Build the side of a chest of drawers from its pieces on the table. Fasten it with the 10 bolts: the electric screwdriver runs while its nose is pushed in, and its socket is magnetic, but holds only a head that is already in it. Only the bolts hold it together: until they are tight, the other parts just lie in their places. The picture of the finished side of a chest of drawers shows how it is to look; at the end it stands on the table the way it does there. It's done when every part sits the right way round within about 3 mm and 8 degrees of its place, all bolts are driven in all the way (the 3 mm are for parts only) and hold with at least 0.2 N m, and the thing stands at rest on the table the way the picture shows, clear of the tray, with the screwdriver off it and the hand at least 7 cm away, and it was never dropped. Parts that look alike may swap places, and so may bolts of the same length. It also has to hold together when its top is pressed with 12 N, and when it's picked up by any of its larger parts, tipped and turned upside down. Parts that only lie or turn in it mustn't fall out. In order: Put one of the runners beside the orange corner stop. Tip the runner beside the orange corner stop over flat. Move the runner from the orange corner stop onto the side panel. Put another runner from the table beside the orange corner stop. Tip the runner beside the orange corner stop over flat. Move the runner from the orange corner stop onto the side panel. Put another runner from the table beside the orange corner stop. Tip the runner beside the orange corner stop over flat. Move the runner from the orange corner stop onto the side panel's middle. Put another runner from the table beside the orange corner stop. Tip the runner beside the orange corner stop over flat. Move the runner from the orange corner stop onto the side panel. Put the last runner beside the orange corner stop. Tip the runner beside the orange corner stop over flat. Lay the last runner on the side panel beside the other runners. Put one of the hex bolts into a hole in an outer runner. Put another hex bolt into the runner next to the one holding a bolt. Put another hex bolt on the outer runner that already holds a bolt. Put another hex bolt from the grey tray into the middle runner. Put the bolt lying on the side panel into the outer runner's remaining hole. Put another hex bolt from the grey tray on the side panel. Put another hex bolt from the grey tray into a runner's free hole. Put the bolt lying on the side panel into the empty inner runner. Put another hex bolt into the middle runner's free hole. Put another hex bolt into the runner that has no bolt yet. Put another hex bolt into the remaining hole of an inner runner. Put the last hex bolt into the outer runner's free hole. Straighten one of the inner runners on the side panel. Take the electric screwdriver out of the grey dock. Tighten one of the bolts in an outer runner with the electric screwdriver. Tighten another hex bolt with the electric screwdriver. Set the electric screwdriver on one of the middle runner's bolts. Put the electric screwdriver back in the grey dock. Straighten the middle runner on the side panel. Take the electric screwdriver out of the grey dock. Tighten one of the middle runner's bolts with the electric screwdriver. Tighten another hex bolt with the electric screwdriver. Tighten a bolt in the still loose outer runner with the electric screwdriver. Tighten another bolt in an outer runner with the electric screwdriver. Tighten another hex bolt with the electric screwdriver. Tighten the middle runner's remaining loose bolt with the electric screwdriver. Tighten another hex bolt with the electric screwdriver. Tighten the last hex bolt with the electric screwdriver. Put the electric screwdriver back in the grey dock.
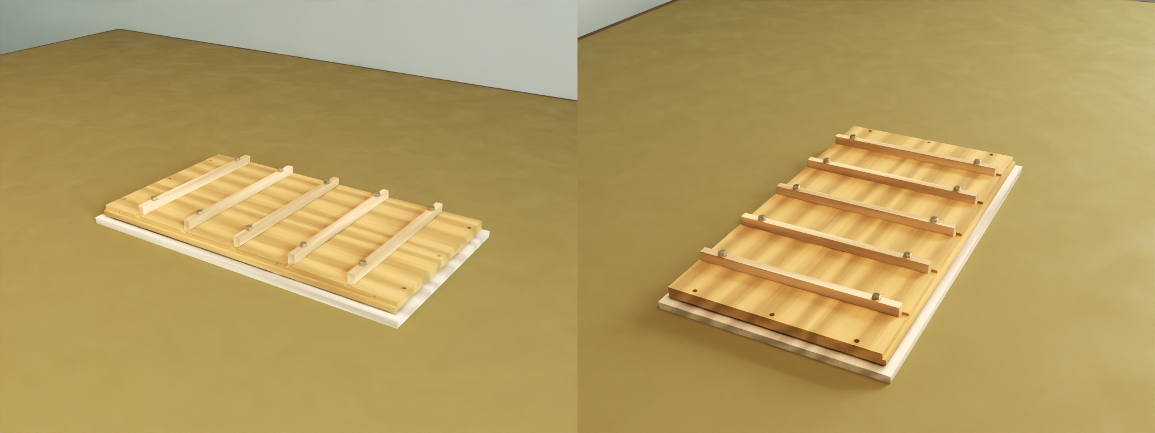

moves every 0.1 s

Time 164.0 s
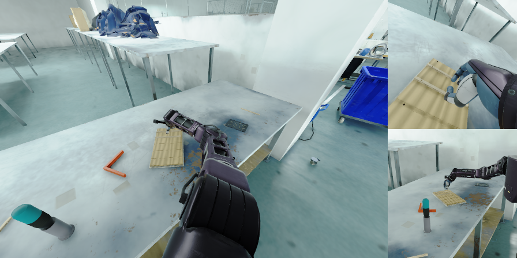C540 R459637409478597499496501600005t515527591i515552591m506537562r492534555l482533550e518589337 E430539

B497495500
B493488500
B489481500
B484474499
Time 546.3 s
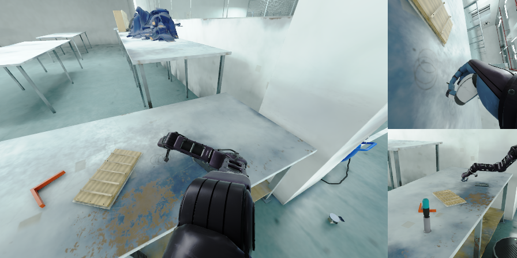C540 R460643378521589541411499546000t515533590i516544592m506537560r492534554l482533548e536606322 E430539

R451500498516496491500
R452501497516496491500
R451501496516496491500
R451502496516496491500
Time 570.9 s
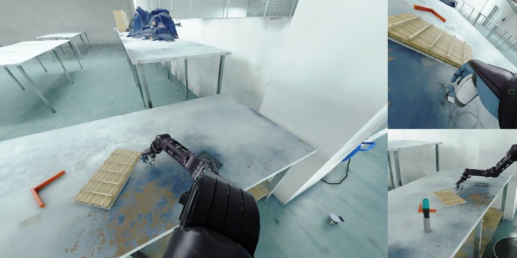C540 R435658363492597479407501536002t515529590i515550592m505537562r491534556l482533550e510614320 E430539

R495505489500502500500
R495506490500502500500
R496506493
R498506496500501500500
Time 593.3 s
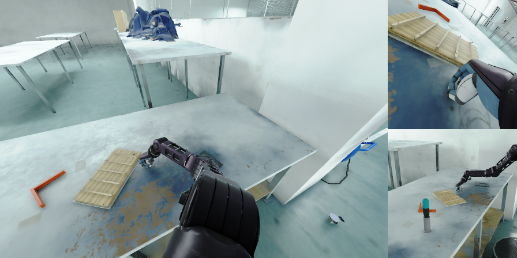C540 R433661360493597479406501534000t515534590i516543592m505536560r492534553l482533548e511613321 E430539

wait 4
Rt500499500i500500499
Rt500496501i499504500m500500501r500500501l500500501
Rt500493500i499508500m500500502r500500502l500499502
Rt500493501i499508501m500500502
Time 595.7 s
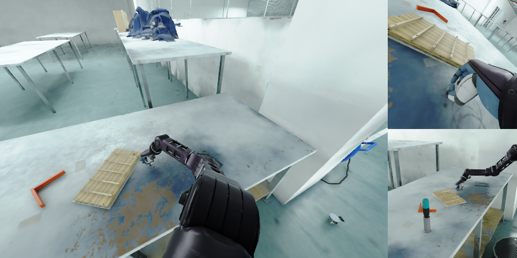C540 R435659362493598479406500534000t515532588i516547590m505536561r492534554l482533549e512612323 E430539

R506496509t499496502i499503502m500500501r500499501l500500501
R503498505r500500502
Rr500500502
hold
hold
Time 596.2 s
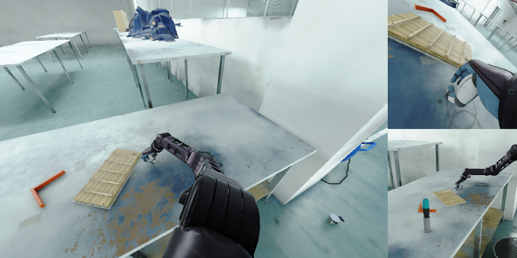C540 R436658365493597479406501534002t514529590i515550592m505536562r492534555l482533550e512611324 E430539

hold
hold
R500499499
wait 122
R500497499
R500494500
R499490499
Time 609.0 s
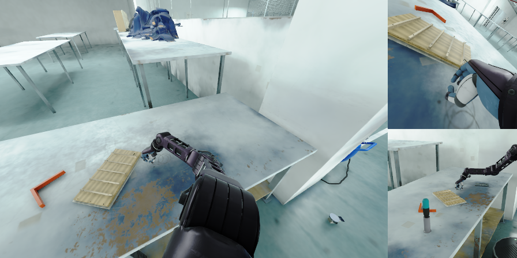C540 R436656365493598479406501534002t514528590i515550592m505536562r492534555l482533550e512610324 E430539

R499485498
R499481498
R500477499
R500476499
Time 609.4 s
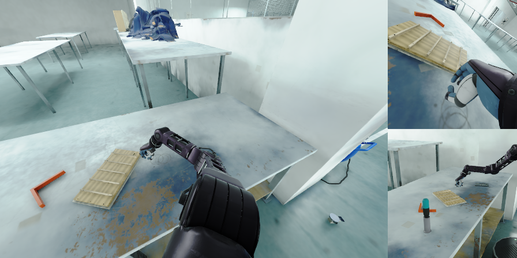C540 R436648365493598479406500534002t514528590i515550592m505536562r492534555l482533550e514608326 E430539

R500480499
R500487499
hold
hold
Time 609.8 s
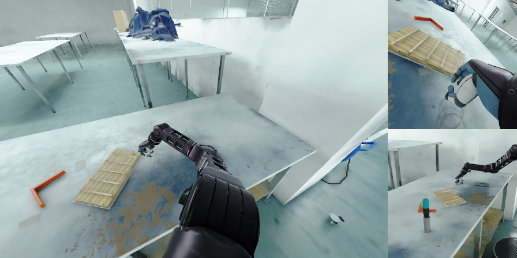C540 R436644365493598479406501534002t514528590i515550592m505536562r492534555l482533550e515606327 E430539

hold
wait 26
R503499500500501500500
R512498500500502500500
R522498501501504500500
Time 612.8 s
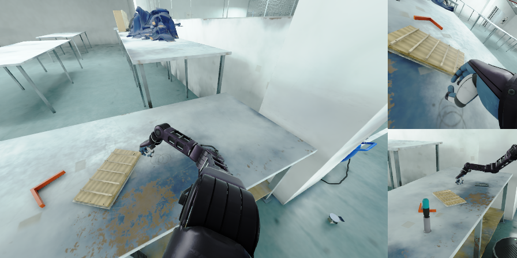C540 R438644365493598479406501535002t514528590i515550592m505536562r492534555l482533550e517606327 E430539

R532501503501505500500
R539502504501506499500
R545502503500508499500
R547500502500508499500
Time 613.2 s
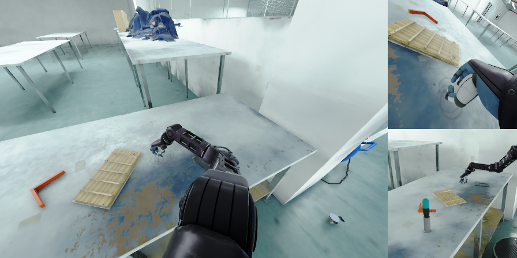C540 R454644367491598481410500544002t514528590i515550592m505536562r492534555l482533550e531606324 E430539

R549500502501508499500
R550501502501508499500
R551503501501509499500
R551503501501509499500
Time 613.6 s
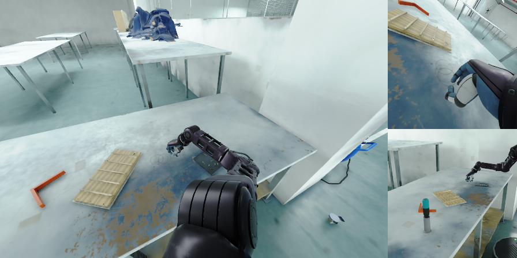C540 R474645368489598484416500554002t514528590i515550592m505536562r492534555l482533550e546606316 E430539

R551504502501508498500
R552503503500508498500
R551502502500508499500
R550501502501508499500
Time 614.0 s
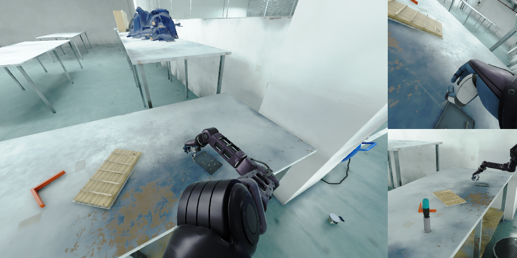C540 R493645369489598485422501563002t514528590i515550592m505536562r492534555l482533550e556606306 E430539

R549501504501508499500
R547500506501508499500
R546501506501508499500
R544502505501508498500
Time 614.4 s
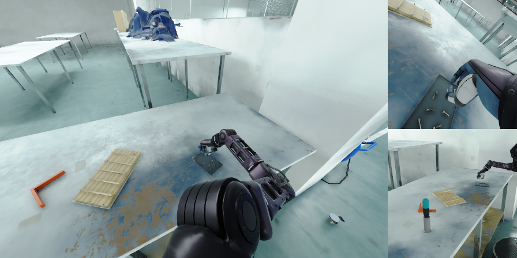C540 R517646372488599489431500573002t514528590i515550592m505536562r492534555l482533550e563604299 E430539

R539505504500507499500
R532508503500506499500
R522511502500504499500
R513513501501502499500
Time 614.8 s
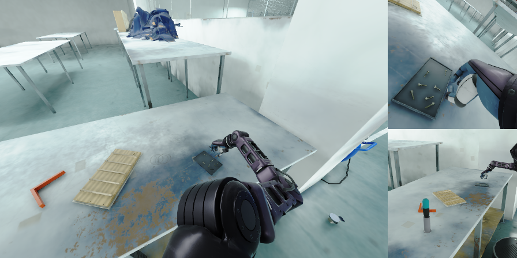C540 R531649374488599490438501578002t514528590i515550592m505536562r492534555l482533550e565603296 E430539

R505515500
R501516499
R499514499
R498510498
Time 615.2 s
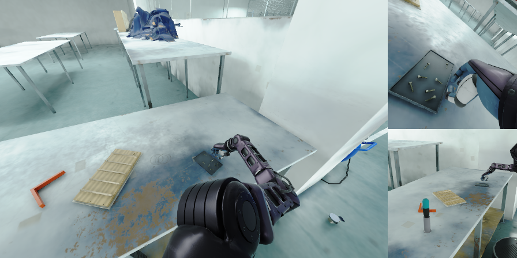C540 R532655374488599490438500579002t514528590i515550592m505536562r492534555l482533550e563606295 E430539

R498505498
hold
hold
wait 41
R498500499
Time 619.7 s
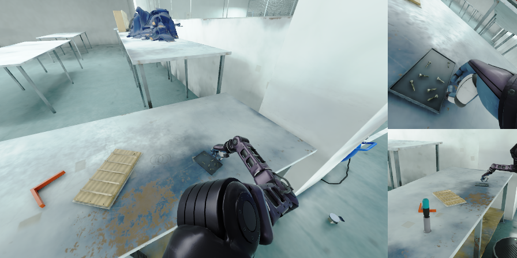C540 R532657374488599490438500579002t514528590i515550592m505536562r492534555l482533550e563606295 E430539

R496501498
R493502497
R490503496500501500500
R488504496
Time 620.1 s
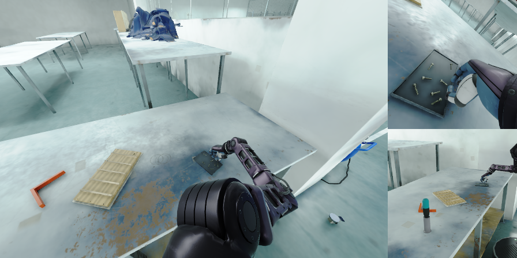C540 R530658373488599491439500579002t514528590i515550592m505536562r492534555l482533550e562607294 E430539

R490505496
R493506496
R495507497
R496506498
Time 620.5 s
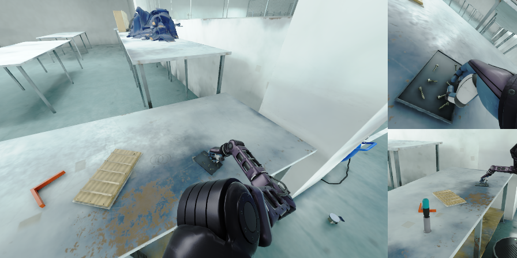C540 R527661371488599490439500579002t514528590i515550592m505536562r492534555l482533550e561609293 E430539

R498505499
R499503499
hold
R499501500
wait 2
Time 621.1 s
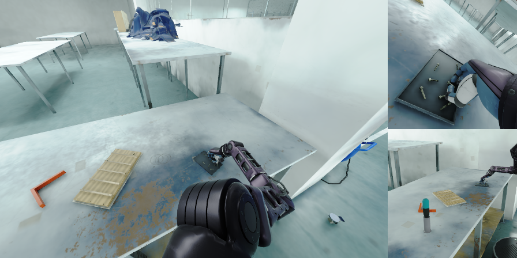C540 R527662372488599491439500579002t514529590i515550591m505536562r492534555l482533550e561609294 E430539

Rt501500501
hold
Ri500501501
Rt500504501i501496501
hold
R499501499t499504500i500495500
Rt500503500i500495499
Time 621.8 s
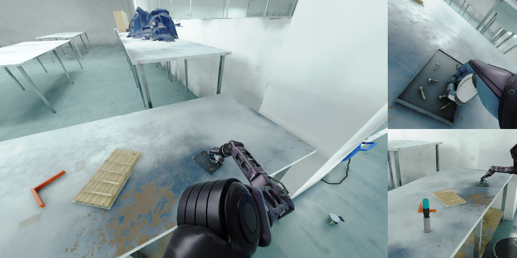C540 R527662372488599491439500579000t515533590i516545592m505536562r492534555l482533550e561609294 E430539

Rt500503500
Rt500500499i500499499
Rt500500499i500498499m500500498r500500498l500500498
Rm500500497
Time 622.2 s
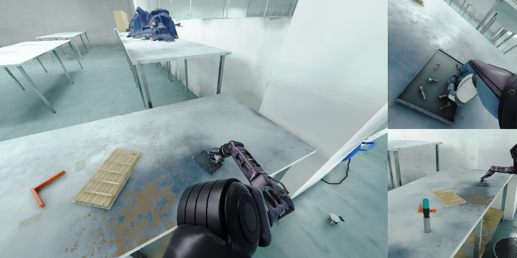C540 R527662372488599491439500579000t515533590i516544591m505536562r492534555l482533550e561609294 E430539

Rt500502499r500500498
Rm500500498r500500498l500501498
Rm500500498
Rr500501498
R499499499t500501500
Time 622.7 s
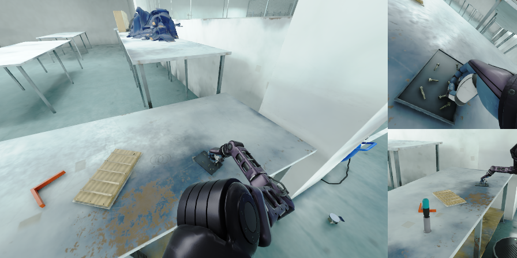C540 R527662371488599491439500579000t515533589i516544591m506537558r492534552l482534547e561609293 E430539

R499495499
R499489499
R500481499r500500501
R500475499m500500501
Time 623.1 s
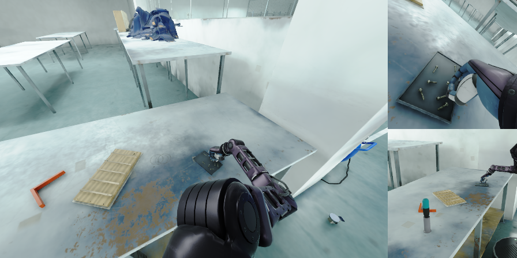C540 R527659371488599490439500579000t514533590i516544592m506536558r492535551l482534547e562608293 E430539

R500472499
R499472499
R500476499
R500483499
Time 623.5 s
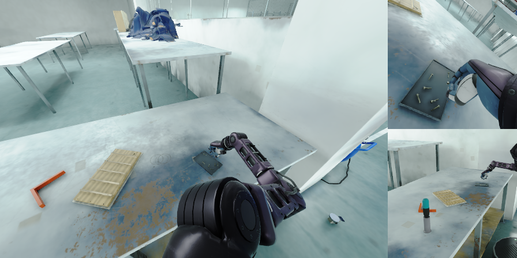C540 R527648371488599491439500579000t514533590i516544592m506536558r492535552l482534547e566604293 E430539

Rl501499501
R498498500
hold
hold
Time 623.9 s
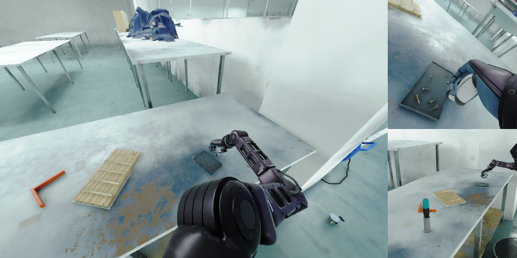C540 R527645371488599490439500579000t514533590i516544592m506536558r492535552l483533548e566603293 E430539

R499499499
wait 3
Rt501501500
hold
hold
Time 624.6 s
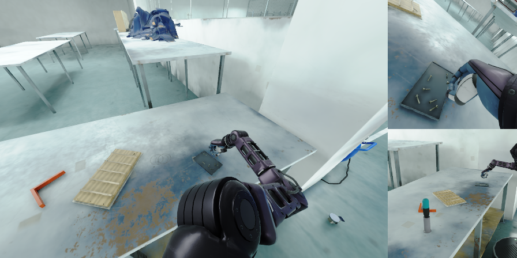C540 R527645371488599490439500579000t515533590i516544592m506536558r492535552l483533548e566603293 E430539

hold
hold
hold
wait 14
Rt499502499
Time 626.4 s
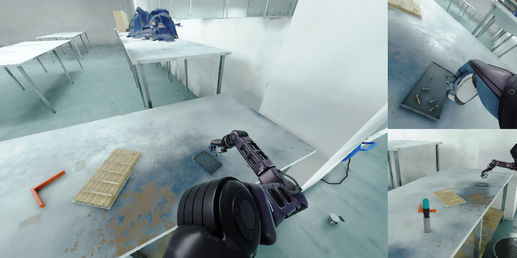C540 R527645371488599490439500579000t515533590i516544592m506536558r492535552l483533548e566603293 E430539

hold
hold
Rt500501499
hold
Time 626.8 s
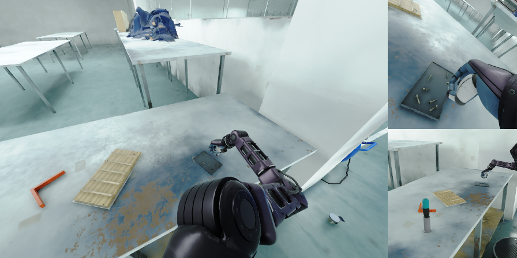C540 R527645371488599490439500579000t514533590i516544592m506536558r492535552l483533548e566603293 E430539

hold
hold
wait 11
Rt501501500
hold
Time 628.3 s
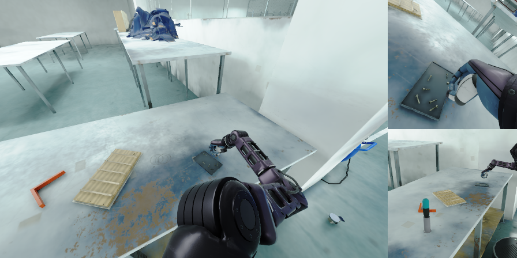C540 R527645371488599490439500579000t514533590i516544592m506536558r492535552l483533548e566603293 E430539

hold
hold
hold
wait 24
Rt500502499
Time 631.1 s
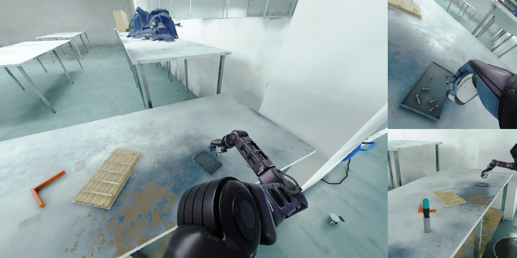C540 R527645371488599490439500579000t515533590i516544592m506536558r492535552l483533548e566603293 E430539

hold
hold
hold
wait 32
Re507488504
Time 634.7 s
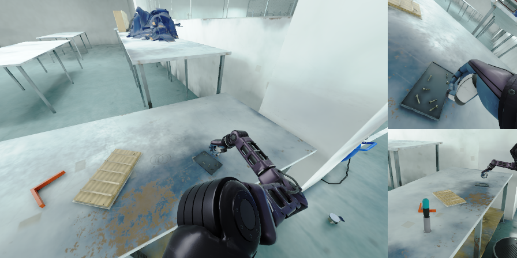C540 R527645371488599490439500579000t515533590i516544592m506536558r492535552l483533548e566603293 E430539

Re514476507
Re516469509
Re514469510
Re511469511
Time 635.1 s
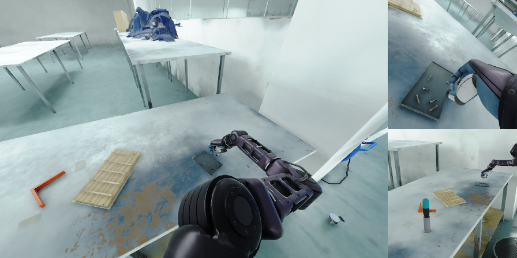C540 R527645371488599490439500579000t515533590i516544592m506536558r492535552l483533548e573592296 E430539

Re507476509
hold
hold
hold
hold
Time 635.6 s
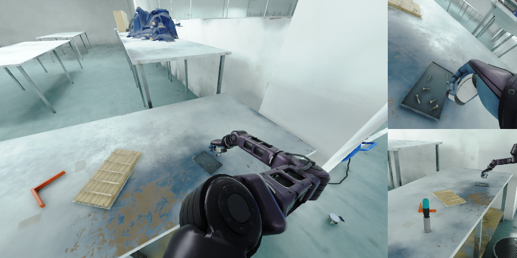C540 R527645371488599490439500579000t515533590i516544592m506536558r492535552l483533548e574585298 E430539

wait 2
R499498499
R499493499e500492502
R499485500e499484502
R498477500e499477502
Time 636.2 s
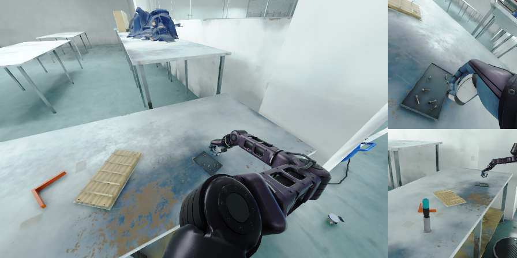C540 R527645371488599490439500579000t515533590i516544592m506536558r492535552l483533548e575585298 E430539

R498473499e499474501
R499471499e499471501
R499473499e498473501
R499477499t499501499e498478500
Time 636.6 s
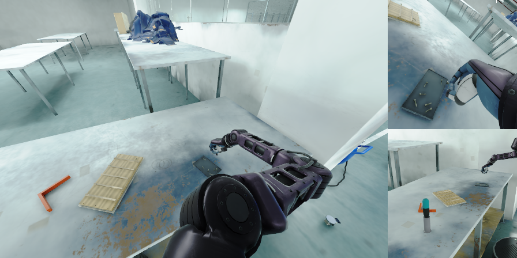C540 R527643371488599490439500579000t515533590i516544592m506536558r492535552l483533548e575583299 E430539

R499485499
R499493499
hold
hold
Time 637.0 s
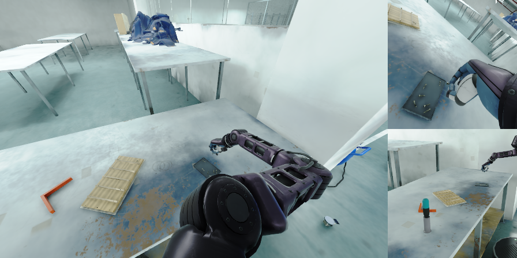C540 R527643371488599490439500579000t514533590i516544592m506536558r492535552l483533548e575584298 E430539

hold
hold
hold
Rt501502500 B501502498
B508509491
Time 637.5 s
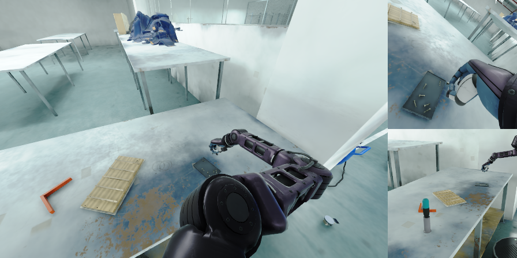C540 R527643371488599490439500579000t514533590i516544592m506536558r492535552l483533548e575584298 E430539

B519520480
Rt500501499 B528530470
R494497497 B532534466
B531532467
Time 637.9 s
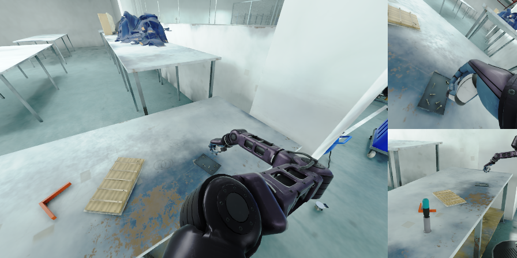C540 R527642371488599491439500579000t514533590i516544592m506536558r492535552l483533548e577583301 E430539

B525526474
B513514486
B506508492
B509513487
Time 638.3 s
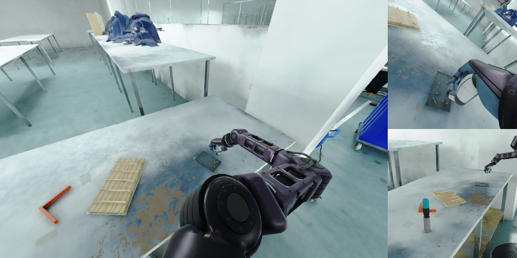C540 R528643371488599490439500579000t514533590i516544592m506536558r492535552l483533548e576584299 E430539

B519526477
B526536469
B528539466
B525534470
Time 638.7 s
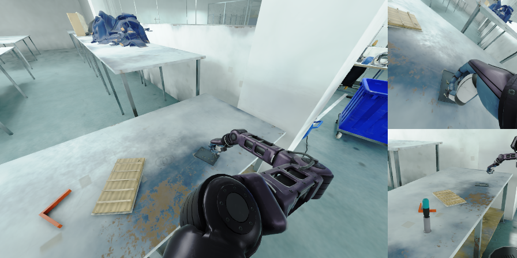C540 R528642371488599491439500579000t514533590i516544592m506536558r492535552l483533548e577583302 E430539

B517523479
B507510491
hold
hold
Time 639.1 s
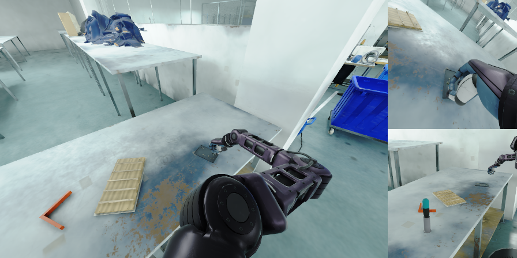C540 R527643371488599490439500579000t514533590i516544592m506536558r492535552l483533548e575584298 E430539

hold
hold
hold
hold
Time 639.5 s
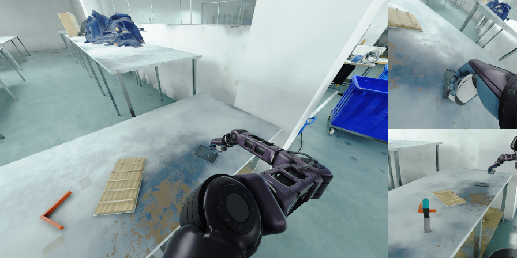C540 R527643371488599490439500579000t514533590i516544592m506536558r492535552l483533548e575584299 E430539

hold
hold
hold
hold
hold
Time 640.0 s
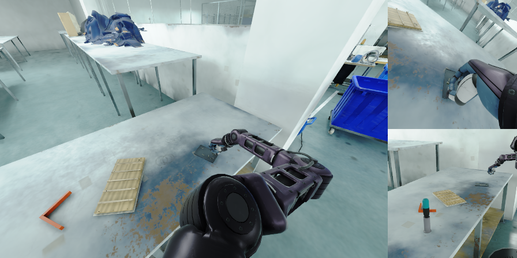C540 R527643371488599490439500579000t514533590i516544592m506536558r492535552l483533548e575584298 E430539

R496501496500501500500r500499500
R489504489500504500500e499511491
R482508482500507500500m500500501e497523484
R476510478500509500500r500500501e493534479
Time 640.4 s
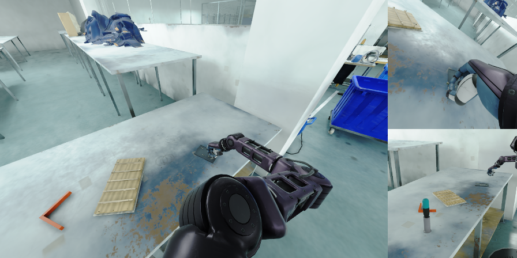C540 R523645366487599491444500583000t514533590i516544592m506536559r492534552l483533548e575588295 E430539

R473512475500511500500e486544473
R471515470500512500500t501501500e477553466
R469517466500513500500
R469517464500514499500
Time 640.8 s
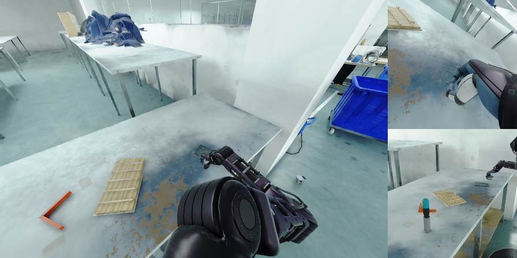C540 R511652353486599494460500592000t515533590i516544592m506536559r492534553l483533548e567607281 E430539

R468517465500514499500
R467517466500513500500e476526473
R468517469500512500500e482517481
R470519471500512500500e484512486
